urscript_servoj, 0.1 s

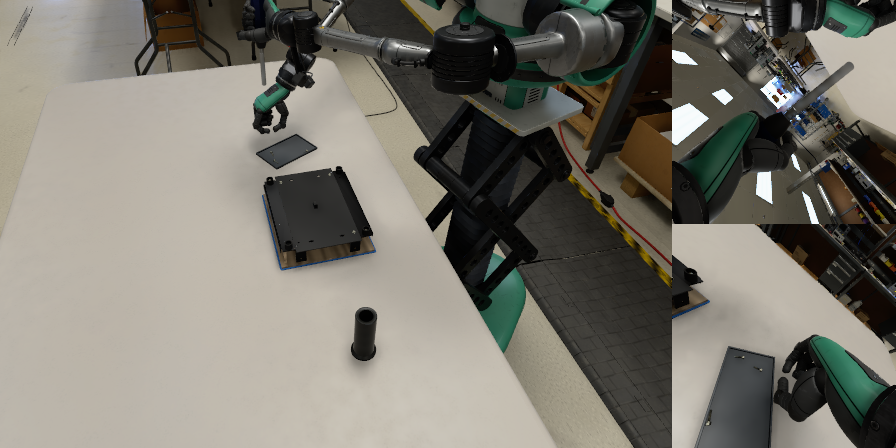R joints 10 77 -37 105 39 -33 53, 445 -381 51, 2 7 -100, 99 -10 1, 0, tips 18 36 106, 18 59 108, 7 44 74, -10 40 66, -21 39 60. L joints 94 -2 -98 70 5 3 -6, 537 -320 389, 79 -61 -6, 62 78 13, 0, tips 35 -64 102, 20 -38 67, 5 -37 67, -9 -33 63, -22 -32 60. Torso joints 310. Base. Camera 865 750 819, -36 -64 -68, -88 48 1
servoj([0.1672, 1.3458, -0.6465, 1.8407, 0.6725, -0.5785, 0.9211]) # right
rq_move(254) # right
set_thumb([0.018, 0.036, 0.106]) # right
set_index([0.018, 0.059, 0.108]) # right
set_middle([0.007, 0.044, 0.074]) # right
set_ring([-0.010, 0.040, 0.066]) # right
set_little([-0.021, 0.039, 0.060]) # right
servoj([1.6409, -0.0419, -1.7086, 1.2135, 0.0872, 0.0545, -0.1014]) # left
rq_move(255) # left
set_thumb([0.035, -0.064, 0.102]) # left
set_index([0.020, -0.038, 0.067]) # left
set_middle([0.005, -0.037, 0.067]) # left
set_ring([-0.009, -0.033, 0.063]) # left
set_little([-0.022, -0.032, 0.060]) # left
set_torso([0.310])
set_base([0.000, 0.000, 0.0000])

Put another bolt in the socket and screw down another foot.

servoj([0.2092, 1.2207, -0.6694, 1.7860, 0.5504, -0.6465, 0.8745]) # right
rq_move(253) # right
set_ring([-0.010, 0.040, 0.065]) # right
set_little([-0.021, 0.039, 0.059]) # right
servoj([1.6480, -0.0413, -1.7135, 1.2167, 0.0921, 0.0538, -0.0952]) # left
set_thumb([0.035, -0.065, 0.102]) # left
set_index([0.021, -0.045, 0.059]) # left
set_middle([0.005, -0.046, 0.058]) # left
set_ring([-0.011, -0.043, 0.054]) # left
set_little([-0.022, -0.040, 0.048]) # left
set_base([0.000, 0.000, 0.0001])
